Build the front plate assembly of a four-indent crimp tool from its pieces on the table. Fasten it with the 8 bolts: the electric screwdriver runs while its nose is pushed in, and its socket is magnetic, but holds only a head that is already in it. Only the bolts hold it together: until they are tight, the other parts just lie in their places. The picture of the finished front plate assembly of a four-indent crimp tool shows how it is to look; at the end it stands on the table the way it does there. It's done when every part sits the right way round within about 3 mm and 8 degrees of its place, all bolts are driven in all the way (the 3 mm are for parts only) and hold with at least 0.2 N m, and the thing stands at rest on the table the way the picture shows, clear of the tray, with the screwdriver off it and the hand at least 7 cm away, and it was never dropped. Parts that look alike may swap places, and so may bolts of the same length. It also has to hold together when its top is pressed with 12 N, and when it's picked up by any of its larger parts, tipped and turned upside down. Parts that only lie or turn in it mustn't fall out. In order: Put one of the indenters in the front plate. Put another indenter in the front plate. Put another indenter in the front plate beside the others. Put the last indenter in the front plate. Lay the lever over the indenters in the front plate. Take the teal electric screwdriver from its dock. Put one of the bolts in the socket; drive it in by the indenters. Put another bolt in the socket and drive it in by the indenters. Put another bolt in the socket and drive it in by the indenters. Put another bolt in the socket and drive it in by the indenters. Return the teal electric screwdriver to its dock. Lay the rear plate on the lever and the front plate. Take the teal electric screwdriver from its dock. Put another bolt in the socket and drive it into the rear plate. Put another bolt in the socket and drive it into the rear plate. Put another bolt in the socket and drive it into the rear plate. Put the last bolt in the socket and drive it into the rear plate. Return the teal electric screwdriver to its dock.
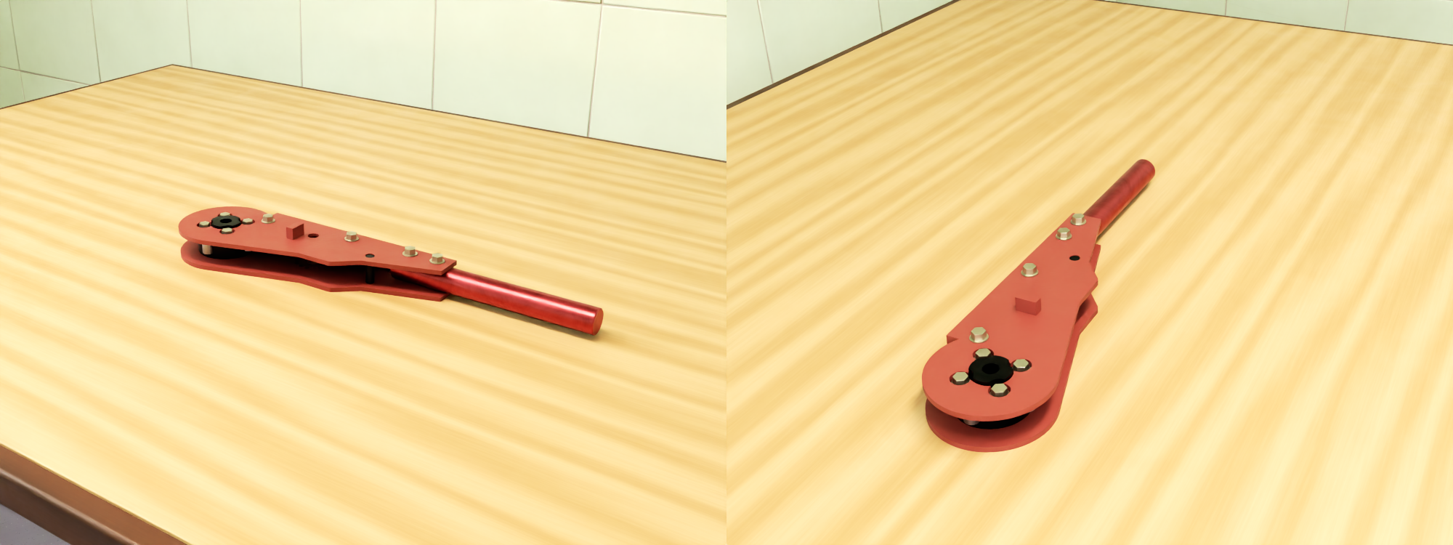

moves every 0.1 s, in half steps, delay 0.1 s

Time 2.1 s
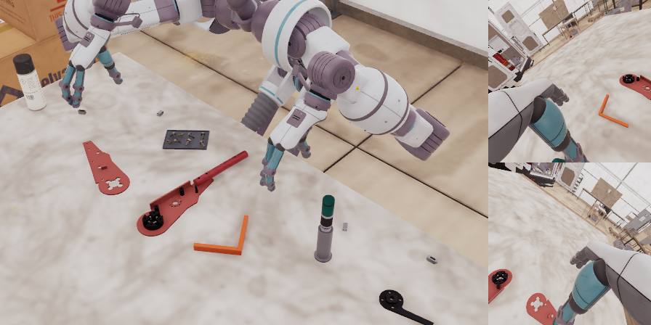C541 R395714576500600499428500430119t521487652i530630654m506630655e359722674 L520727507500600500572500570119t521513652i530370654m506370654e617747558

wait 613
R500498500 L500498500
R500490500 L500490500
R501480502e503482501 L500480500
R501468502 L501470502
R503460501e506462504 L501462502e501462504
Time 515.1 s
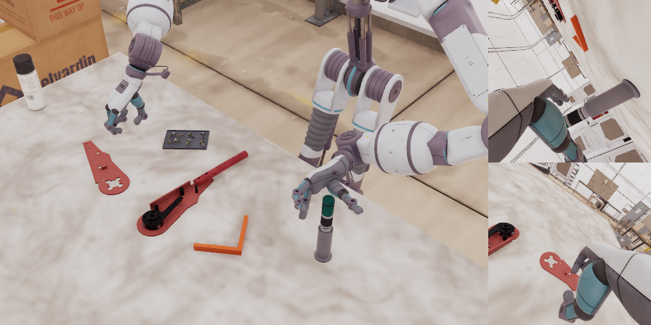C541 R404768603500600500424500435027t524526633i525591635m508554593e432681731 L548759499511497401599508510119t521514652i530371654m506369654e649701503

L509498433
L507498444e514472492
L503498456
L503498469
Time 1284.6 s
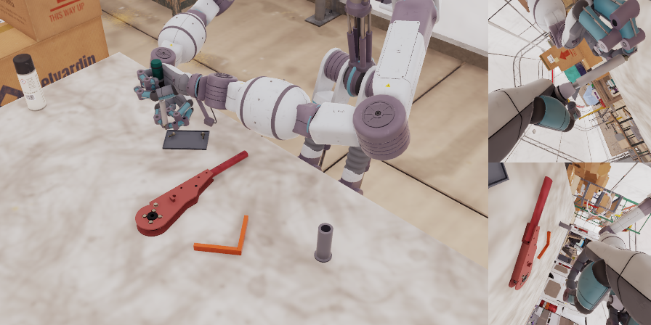C541 R436752582462520410592498460000t526549634i527567636m509555578e472728745 L419712574404502473527508404000t547423628i529449580m508450580e571694500

Li502492494
hold
hold
Lm499499499
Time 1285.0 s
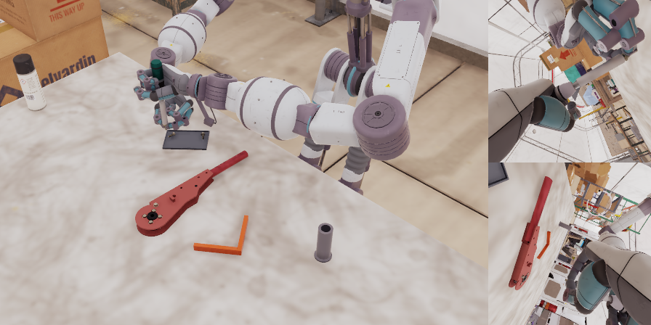C541 R436752582462520410592498460000t526549634i528567636m509555578e472728745 L419712574404502473527508404000t547423628i530449580m508450580e571694500

hold
hold
hold
Rt499518490
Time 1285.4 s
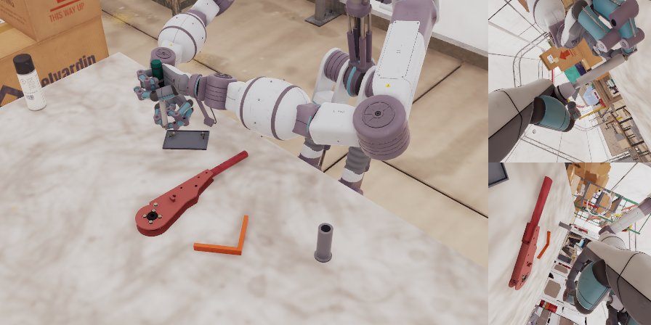C541 R436752582462520410592498460000t526549634i528567636m509555578e472728745 L419712574404502473527508404000t547423628i530449580m507450580e571694500

hold
hold
hold
hold
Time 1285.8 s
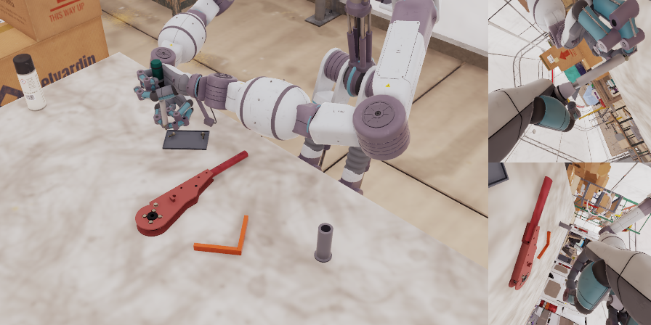C541 R436752582462520410592498460000t526549634i527567636m509555578e472728745 L419712574404502473527508404000t547423628i530449580m507450580e571694500

hold
hold
hold
hold
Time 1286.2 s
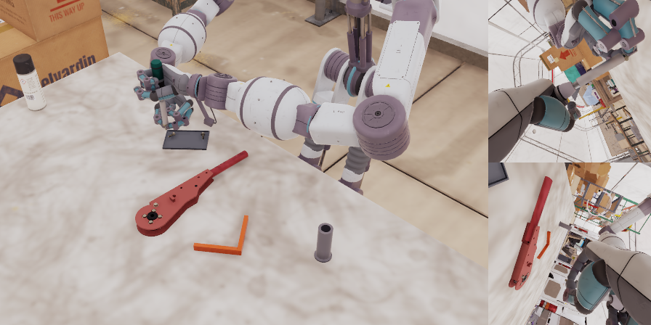C541 R436752582462520410592498460000t526549634i527567636m509555578e472728745 L419712574404502473527508404000t547423628i530449580m507450580e571694500

Li501492494m501500499
hold
hold
hold
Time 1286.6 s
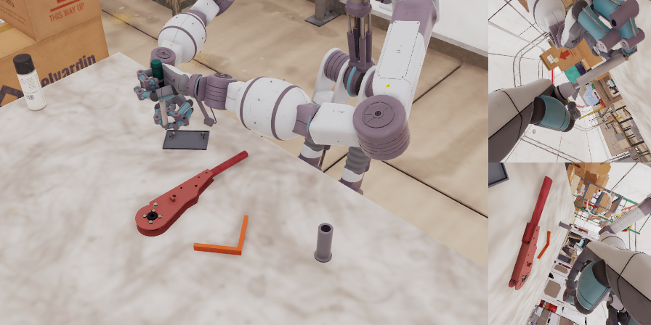C541 R436752582462520410592498460000t526549634i527567636m509555578e472728745 L419712574404502473527508404000t547423628i530449580m508450580e571694500

hold
hold
hold
Lm499500499
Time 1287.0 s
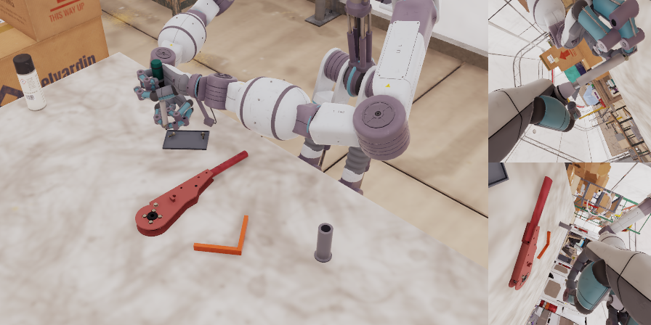C541 R436752582462520410592498460000t526549634i527567636m509555578e472728745 L419712574404502473527508404000t547423628i530449580m508450580e571694500

Rt498518490
hold
hold
hold
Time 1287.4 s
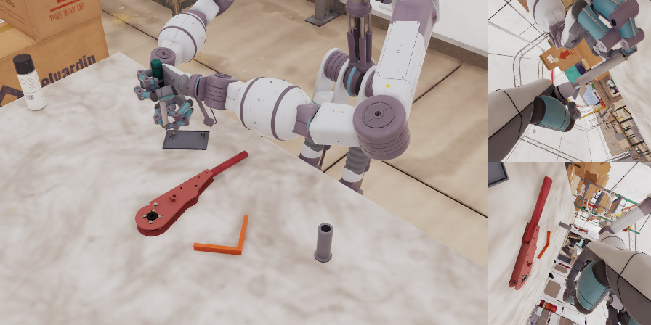C541 R436752582462520410592498460000t526549634i527567636m509555578e472728745 L419712574404502473527508404000t547423628i530449580m507450580e571694500

hold
Ri505479483
Lm501499500
hold
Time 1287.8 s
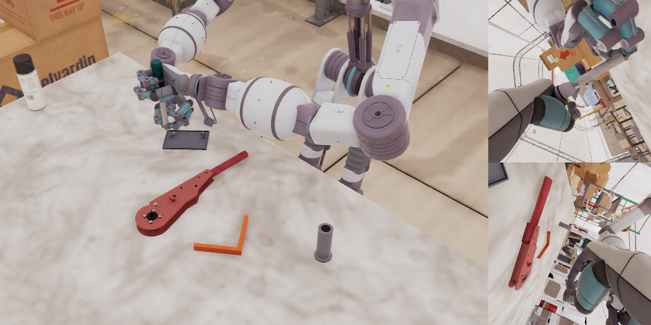C541 R436752582462520410592498460000t526549634i527567636m509555578e472728745 L419712574404502473527508404000t547423628i530449580m507450580e571694500

hold
L501500504
L503494503e500502500
L503490501
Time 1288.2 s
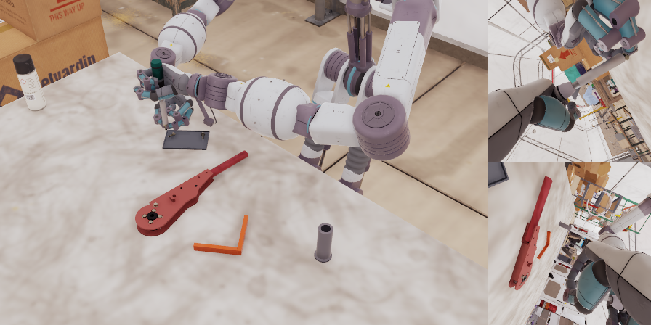C541 R436751582462520410592498460000t526549634i527567636m509555578e472728745 L419711574404501473527508404000t547423628i530449580m508450580e571694500

L503488501
L501486502
Rt499517491i505478483 L500486500500500500500m499500499
hold
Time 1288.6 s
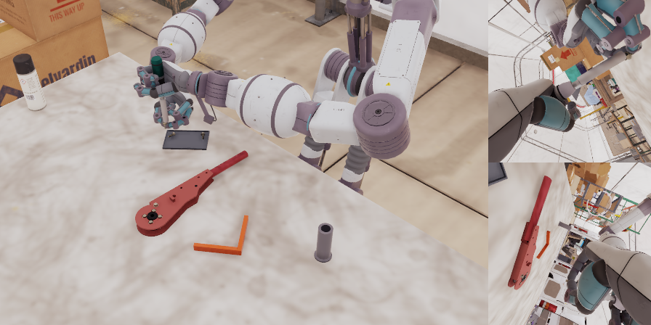C541 R436751582462520410592498460000t523550634i527568637m509555578e471727745 L419709574404500473527508404000t547423628i530449580m508450580e571693499

hold
Rt501517491i505478482
hold
hold
hold
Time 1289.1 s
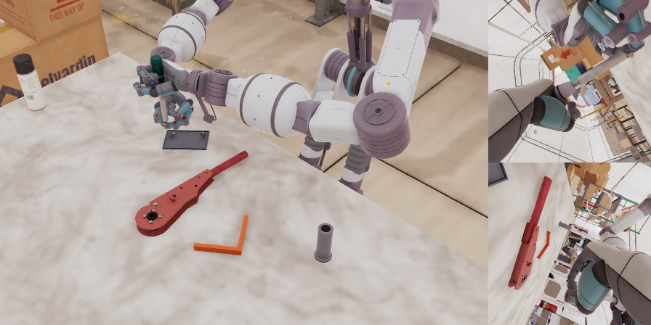C541 R436751582462520410592498460000t523550634i528568637m509555578e471727745 L419708574404500473527508404000t547423628i530449580m507450580e571692499

hold
hold
hold
Lm501500499
hold
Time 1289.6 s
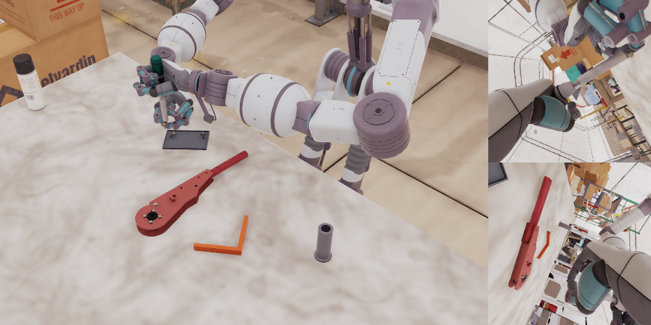C541 R436751582462520410592498460000t522550634i528568637m509555578e471727745 L419708574404500473527508404000t547423628i530449580m508450580e571692499

Rt503516492
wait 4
Lm499500498
hold
hold
hold
Lm500499499
hold
hold
Li500492494
hold
hold
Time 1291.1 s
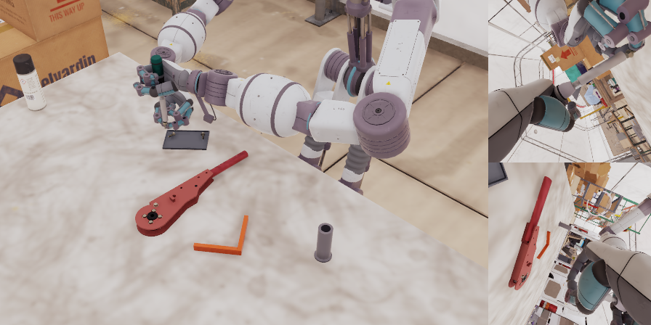C541 R436751582462520410592498460000t522550634i528568637m509555578e471727745 L419708574404500473527508404000t547423628i529449580m507450580e571692499

hold
Rt504516492
Li502492494
Lm501500500
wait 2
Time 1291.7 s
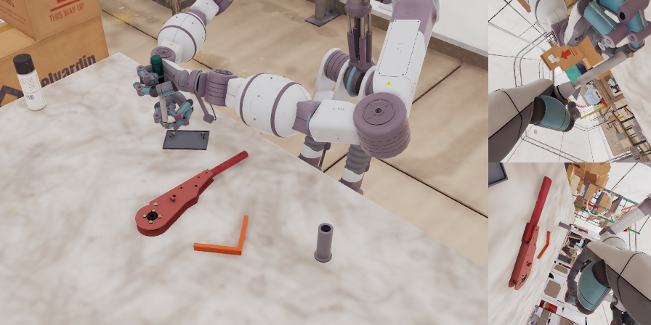C541 R436751582462520410592498460000t523550634i528568637m509555578e471727745 L419708574404500473527508404000t547423628i530449580m508450580e571692499

hold
hold
Lm499500499
hold
hold
hold
Li501493493
Lm500499499
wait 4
Rt505516492
hold
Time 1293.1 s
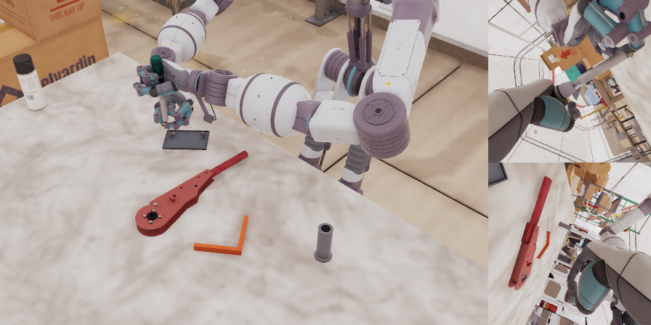C541 R436751582462520410592498460000t523550634i528568637m509555578e471727745 L419708574404500473527508404000t547423628i530449580m507450580e571692499

hold
hold
hold
hold
Lm501500499
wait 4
Li500492494
Lm499500499
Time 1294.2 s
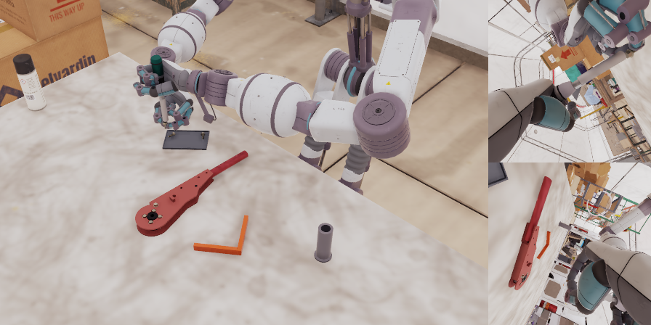C541 R436751582462520410592498460000t523549634i528568637m509555578e471727745 L419708574404500473527508404000t547423628i530449580m508450580e571692499

Ri505478481
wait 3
Li502492494
Lm500499500
hold
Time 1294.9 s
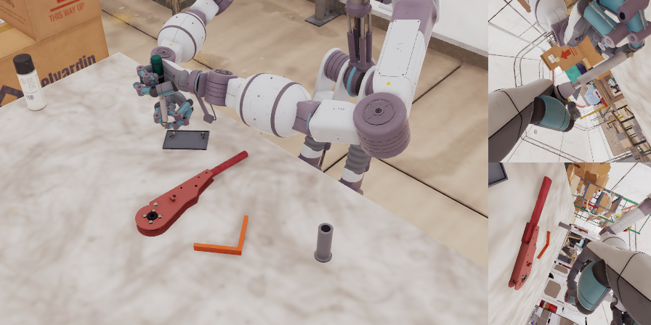C541 R436751582462520410592498460000t523549634i528568637m509555578e471727745 L419708574404500473527508404000t547423628i530449580m507450580e571692499

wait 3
Lm501500499
Rt505516493
Li501493493
hold
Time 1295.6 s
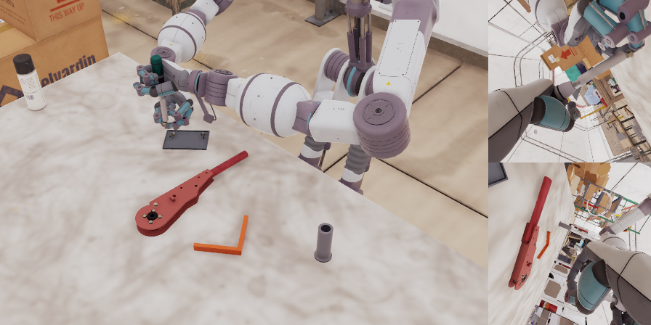C541 R436751582462520410592498460000t523549634i528568637m509555578e471727745 L419708574404500473527508404000t547423628i530449580m508450580e571692499

Lm500500499
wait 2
Lm499500499
hold
Rt505516493
hold
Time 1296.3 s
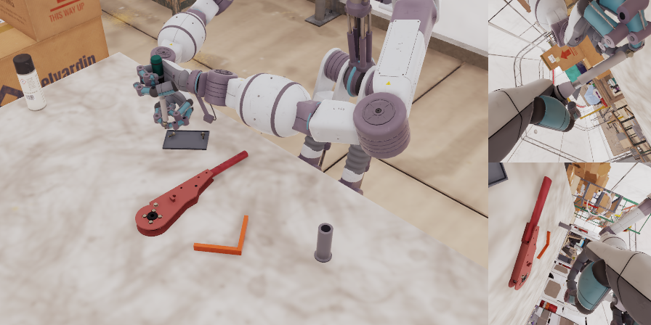C541 R436751582462520410592498460000t524549634i528567637m509555578e471727745 L419708574404500473527508404000t547423628i530449580m507450580e571692499

Lm500499499
hold
hold
hold
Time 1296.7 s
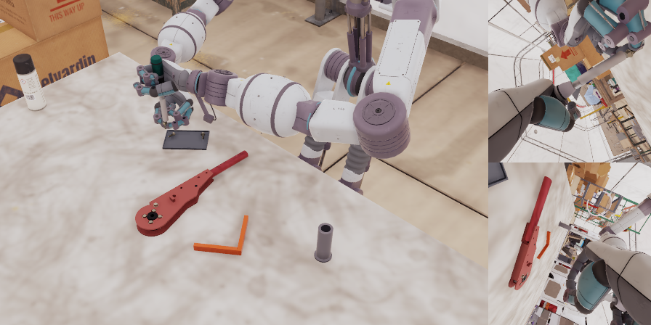C541 R436751582462520410592498460000t525549634i528567636m509555578e471727745 L419708574404500473527508404000t547423628i530449580m507450580e571692499

hold
hold
hold
hold
Lm501500499
Li500492494
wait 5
Li502492494m499499499
hold
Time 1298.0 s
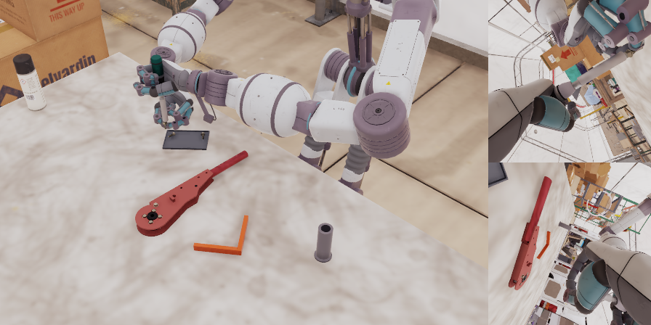C541 R436751582462520410592498460000t525549634i528567636m509555578e471727745 L419708574404500473527508404000t547423628i529448580m508450580e571692499

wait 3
Lm500500499
Li501493493
hold
hold
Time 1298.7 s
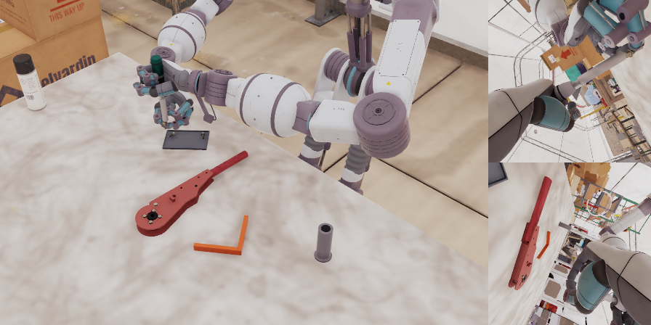C541 R436751582462520410592498460000t525549634i528567636m509555578e471727745 L419708574404500473527508404000t547423628i530449580m508450580e571692499

hold
hold
Lm501500499
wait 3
Lm500499500
hold
Rt503516493
hold
Lm499500499
Li500492494
hold
